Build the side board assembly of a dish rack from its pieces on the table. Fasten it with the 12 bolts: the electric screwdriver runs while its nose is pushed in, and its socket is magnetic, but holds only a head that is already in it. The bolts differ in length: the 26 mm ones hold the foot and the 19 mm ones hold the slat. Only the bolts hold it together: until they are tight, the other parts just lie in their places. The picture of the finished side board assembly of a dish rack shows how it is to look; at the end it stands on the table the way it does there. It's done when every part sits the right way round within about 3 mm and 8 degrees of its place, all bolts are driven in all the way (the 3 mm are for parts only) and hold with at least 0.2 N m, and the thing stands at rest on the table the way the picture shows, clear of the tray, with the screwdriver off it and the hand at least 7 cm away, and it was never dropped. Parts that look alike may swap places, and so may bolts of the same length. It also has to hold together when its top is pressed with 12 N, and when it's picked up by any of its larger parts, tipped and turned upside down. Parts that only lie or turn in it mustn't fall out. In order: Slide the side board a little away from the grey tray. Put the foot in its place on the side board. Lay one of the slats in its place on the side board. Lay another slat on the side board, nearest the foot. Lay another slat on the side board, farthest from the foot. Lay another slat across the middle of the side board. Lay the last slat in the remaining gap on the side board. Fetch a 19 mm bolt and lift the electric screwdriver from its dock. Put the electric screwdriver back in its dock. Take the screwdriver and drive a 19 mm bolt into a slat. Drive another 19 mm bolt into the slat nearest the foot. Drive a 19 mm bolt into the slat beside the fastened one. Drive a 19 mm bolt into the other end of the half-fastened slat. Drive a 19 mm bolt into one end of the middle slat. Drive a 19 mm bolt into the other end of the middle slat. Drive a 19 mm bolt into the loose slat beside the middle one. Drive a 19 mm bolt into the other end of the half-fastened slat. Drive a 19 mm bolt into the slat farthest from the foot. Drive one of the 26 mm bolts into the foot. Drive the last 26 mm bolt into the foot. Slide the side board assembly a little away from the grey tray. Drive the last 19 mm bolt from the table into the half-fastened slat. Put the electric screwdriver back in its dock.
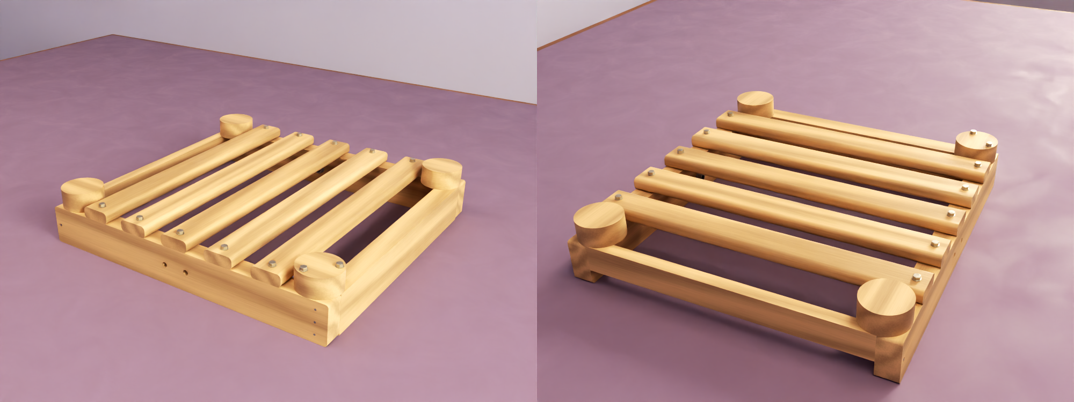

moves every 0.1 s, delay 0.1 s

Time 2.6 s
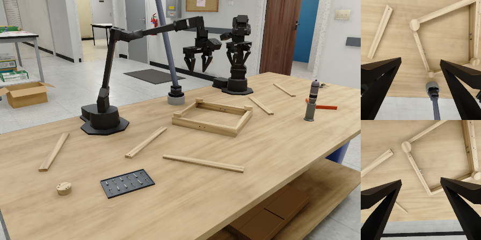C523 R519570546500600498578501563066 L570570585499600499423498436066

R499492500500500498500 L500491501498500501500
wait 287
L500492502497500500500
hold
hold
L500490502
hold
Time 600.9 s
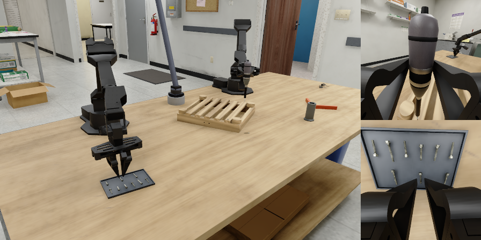C523 R451628436499600502417500445013 L585581592491494401400501509035

hold
hold
hold
hold
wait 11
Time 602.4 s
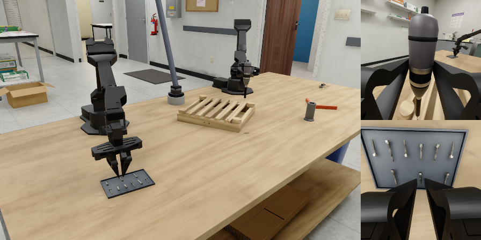C523 R451628436499600502417500445013 L585581592491494401400501509035

hold
hold
hold
hold
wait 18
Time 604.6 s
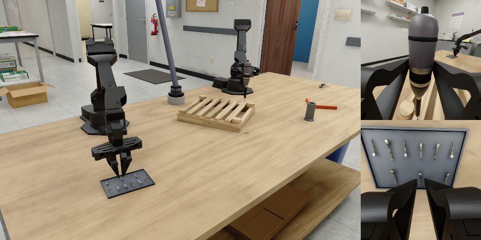C523 R451629436499600502417500445013 L585581592491494401400501509035

hold
hold
hold
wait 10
R500498498
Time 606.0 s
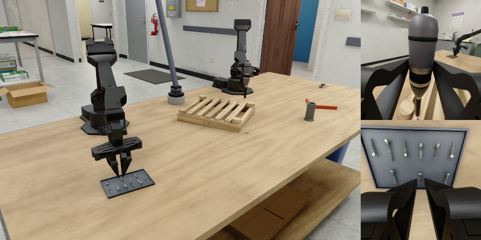C523 R451629436499600502417500445013 L585582592491494401400501509035

R500501498499501499500 L498493499497501500500
R501504498500502499500 L497495499
R501506498 L497500498499501500500
R500505498500502500500 L498503497500501500500
R501503498 L498502498
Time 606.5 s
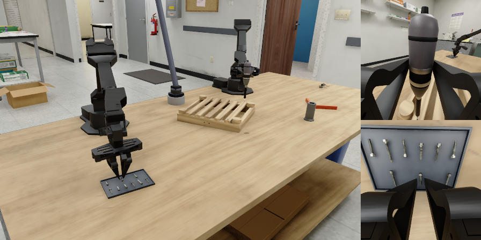C523 R451631436499600503416501446013 L585582592490494401400501510035

R501501497
hold
R501501498 L499494499498500500500
R501501498499500500488
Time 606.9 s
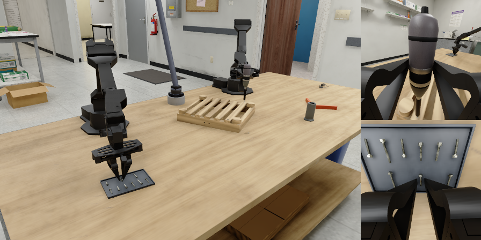C523 R452631436499600503416501446012 L584584592490496401401501510035

hold
L499494499
hold
hold
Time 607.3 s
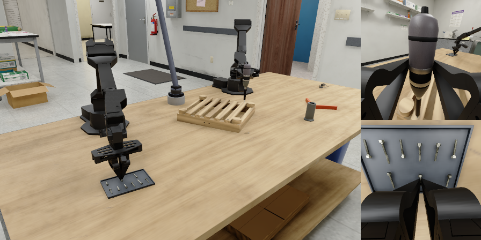C523 R451631436499600502416500446001 L584584592490496401401501510035

hold
hold
hold
hold
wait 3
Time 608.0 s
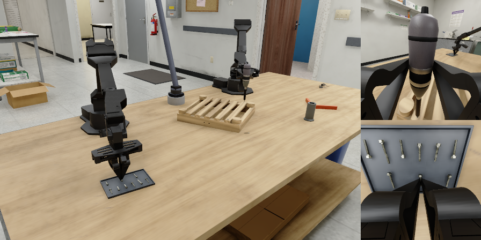C523 R451631436499600502416500446002 L584584592490496401401501510035

hold
hold
hold
hold
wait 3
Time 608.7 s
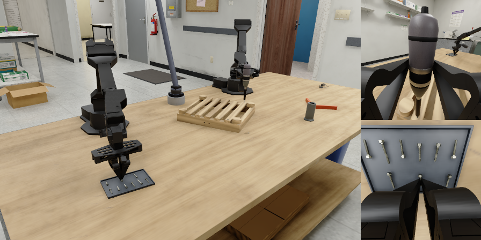C523 R451631436499600502416500446002 L584584592490496401401501510035

hold
hold
hold
hold
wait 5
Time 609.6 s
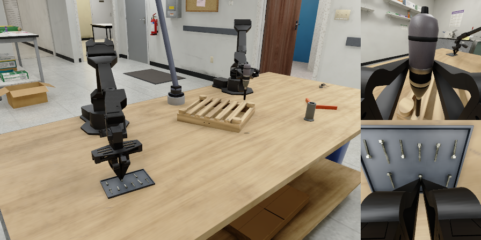C523 R451631436499600502416500446002 L584584592490496401401501510035

hold
hold
hold
hold
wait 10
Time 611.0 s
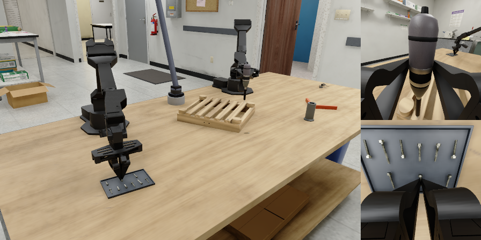C523 R451631436499600502416500446002 L584584592490496401401501510035

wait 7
L500495498
L500497497498500501500
L501500496499499501500
L501501497
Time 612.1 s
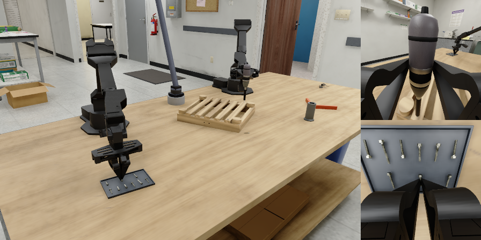C523 R451631436499600502416500446002 L584585591490497401401501510035

L501500497
L499498497498500499500
L499497498
L499497498499500500500
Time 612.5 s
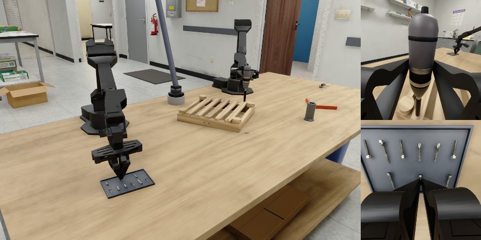C523 R451631436499600502416500446002 L585586591490497401400501509035

L499497498499500501500
L499498498499500500500
L499499498
hold
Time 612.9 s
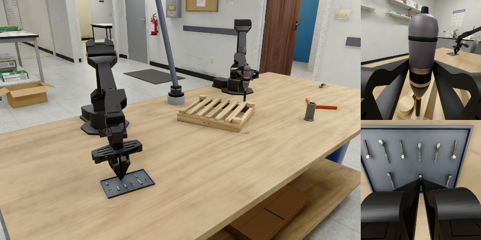C523 R451631436499600502416500446002 L585586591491497400400501509035

hold
hold
hold
hold
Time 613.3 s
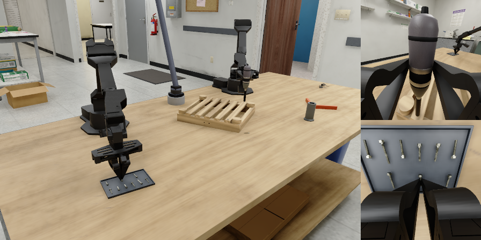C523 R451631436499600502416500446002 L585586591491497401400501509035

hold
hold
hold
hold
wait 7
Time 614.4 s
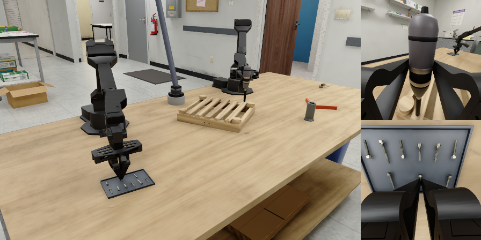C523 R451631436499600502416500446002 L584586591491497401400501509035

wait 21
R502493498499500499500 L499500499500500500500
R502479496496500498500 L499503499501500500500
R504466495494499498500 L499505500
R507457497494498497500
R515450501494495495500 L499505500
R528451507495491491500 L499505500502500500500
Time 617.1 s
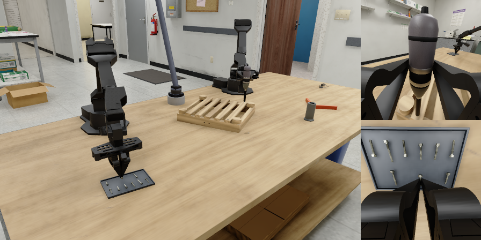C523 R452627437500600502416501445002 L585587591491497400400501509035

R542454515496487488500
R556457523497483484500 L499506500
R565460530497481482500
R568463536498480481500 L499506501
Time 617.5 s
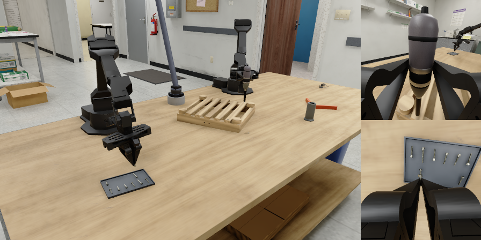C523 R466619443512599503427511433002 L585587591491497400400501509035

R568466539498479481500 L499507501502500499500
R568470540498479481500
R567474540497480480500
R567477542497481480500 L499507501
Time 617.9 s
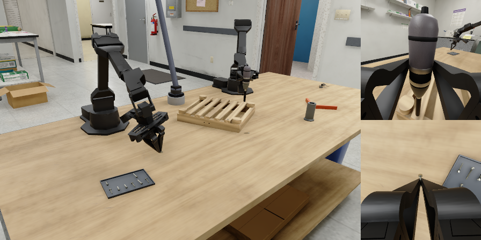C523 R486615455528595510447524419002 L584587591491497400400501509035

R566477543497481479500 L499507501503500500500
R564475545498482479500
R562473546498482479500
R561471547498482479500 L499507501
